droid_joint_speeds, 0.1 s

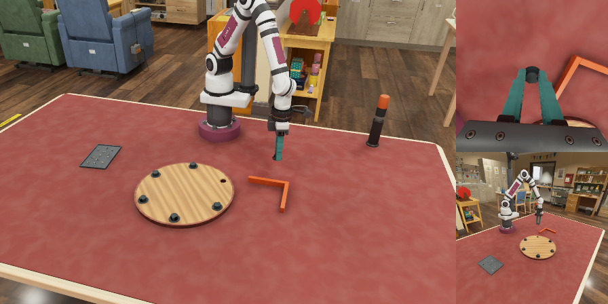R joints -51 29 121 -7 35 115, 209 268 69, -1 1 -100, 96 28 -1, 20. Camera 1225 368 724, -81 -22 -54, -27 96 1

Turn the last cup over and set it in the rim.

[0.20, -0.01, 0.02, 0.05, -0.01, -0.98, 0.82]
